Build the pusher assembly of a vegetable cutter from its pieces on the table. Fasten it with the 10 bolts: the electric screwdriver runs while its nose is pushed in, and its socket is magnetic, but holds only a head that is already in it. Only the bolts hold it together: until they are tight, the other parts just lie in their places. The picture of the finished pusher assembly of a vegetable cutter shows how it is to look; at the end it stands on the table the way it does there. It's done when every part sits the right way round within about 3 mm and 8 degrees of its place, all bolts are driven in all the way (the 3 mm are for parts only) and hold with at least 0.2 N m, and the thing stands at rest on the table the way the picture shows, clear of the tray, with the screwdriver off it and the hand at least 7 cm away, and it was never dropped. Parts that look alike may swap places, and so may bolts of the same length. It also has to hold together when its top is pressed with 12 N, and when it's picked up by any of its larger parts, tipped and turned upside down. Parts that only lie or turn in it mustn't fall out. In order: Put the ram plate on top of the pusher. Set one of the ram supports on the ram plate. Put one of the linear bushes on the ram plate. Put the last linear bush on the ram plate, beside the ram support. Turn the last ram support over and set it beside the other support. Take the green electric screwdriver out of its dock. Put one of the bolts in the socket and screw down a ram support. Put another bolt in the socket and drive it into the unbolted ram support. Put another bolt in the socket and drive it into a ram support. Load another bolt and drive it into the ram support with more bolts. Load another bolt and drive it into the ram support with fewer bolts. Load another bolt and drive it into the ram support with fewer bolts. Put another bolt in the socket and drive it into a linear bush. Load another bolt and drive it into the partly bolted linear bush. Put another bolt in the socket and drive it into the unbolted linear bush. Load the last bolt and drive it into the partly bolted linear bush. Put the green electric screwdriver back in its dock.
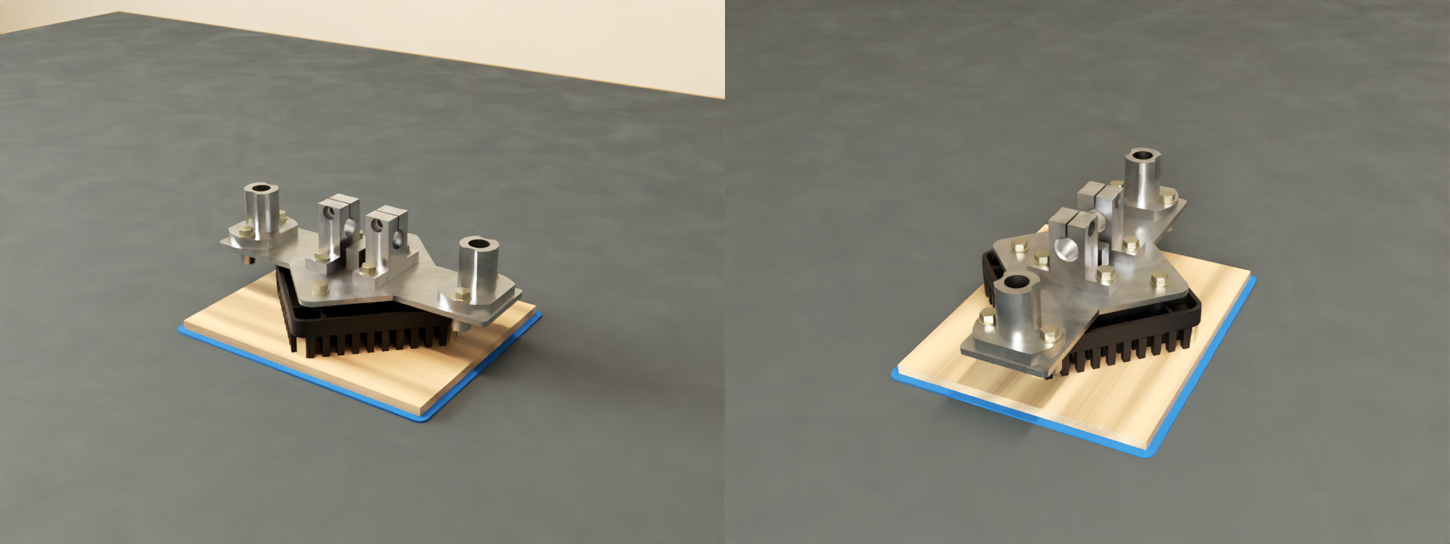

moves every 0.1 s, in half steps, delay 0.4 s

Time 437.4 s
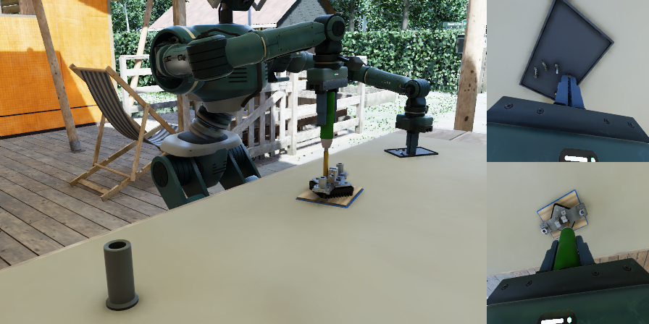C515 R549548516502600500433501426031e482508483 L640593614500600500557500418003e597527674

R497512499
hold
hold
R497514499
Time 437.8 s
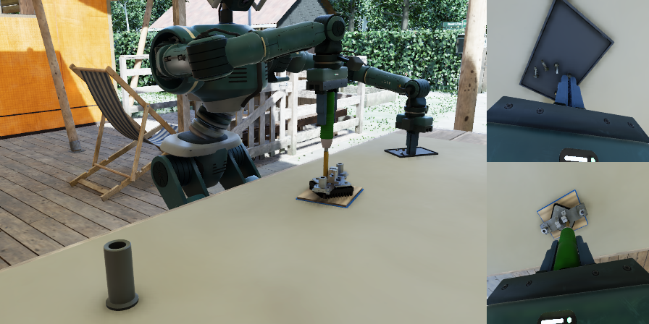C515 R549548516502600500433501426031e482508483 L640593614500600500557500418003e597527674

hold
hold
hold
R497512499
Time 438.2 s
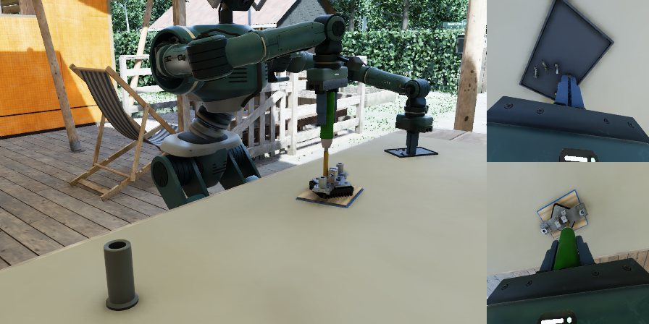C515 R549548516502600500433501426031e482508483 L640593614500600500557500418003e597527674

hold
hold
R497514499
hold
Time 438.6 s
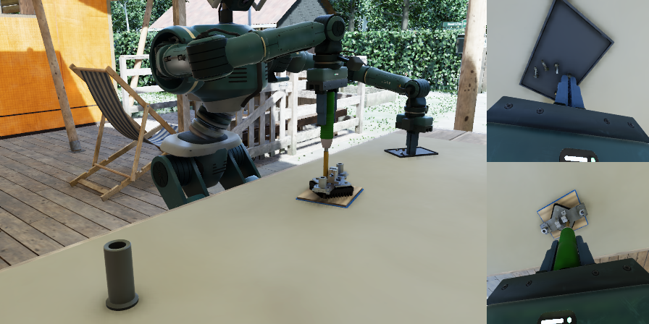C515 R549548516502600500433501426031e482508483 L640593614500600500557500418003e597527674

hold
hold
hold
Re512554505
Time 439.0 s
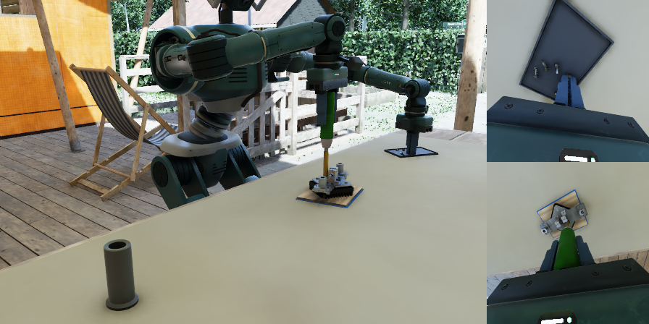C515 R549548516502600500433501426031e482508483 L640593614500600500557500418003e597527674

hold
hold
hold
hold
